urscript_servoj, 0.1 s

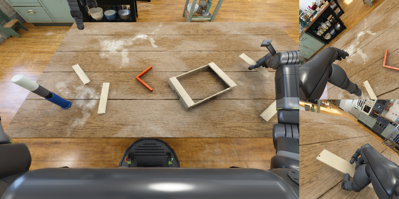R joints 40 52 -5 74 25 -62 52, 603 -620 802, 35 1 -94, 56 -80 20, 20, tips 17 22 107, 17 69 108, 6 45 63, -10 43 56, -22 42 51. L joints 109 38 -51 107 74 -115 58, 481 170 1109, 0 0 -100, -100 0 0, 96, tips 15 12 123, 21 -106 124, 4 -106 125, -13 -107 122, -28 -104 102. Torso joints 181. Base. Head 0 53. Camera 146 -2 1242, 45 0 -89, 0 -100 0
servoj([0.6968, 0.9132, -0.0850, 1.3001, 0.4286, -1.0755, 0.9069]) # right
rq_move(202) # right
set_thumb([0.017, 0.022, 0.107]) # right
set_index([0.017, 0.069, 0.108]) # right
set_middle([0.006, 0.045, 0.063]) # right
set_ring([-0.010, 0.043, 0.056]) # right
set_little([-0.022, 0.042, 0.051]) # right
servoj([1.9052, 0.6598, -0.8964, 1.8687, 1.2934, -2.0113, 1.0203]) # left
rq_move(0) # left
set_thumb([0.015, 0.012, 0.123]) # left
set_index([0.021, -0.106, 0.124]) # left
set_middle([0.004, -0.106, 0.125]) # left
set_ring([-0.013, -0.107, 0.122]) # left
set_little([-0.028, -0.104, 0.102]) # left
set_torso([0.181])
set_base([0.000, 0.000, 0.0000])
set_head([0.0012, 0.9308])

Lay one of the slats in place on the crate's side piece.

servoj([0.4180, 0.9852, 0.0768, 1.4939, 0.4879, -0.9144, 0.9388]) # right
rq_move(241) # right
set_thumb([0.017, 0.029, 0.104]) # right
set_index([0.019, 0.060, 0.104]) # right
set_ring([-0.011, 0.042, 0.057]) # right
set_little([-0.021, 0.042, 0.051]) # right
servoj([1.9044, 0.6603, -0.8970, 1.8684, 1.2922, -2.0104, 1.0191]) # left
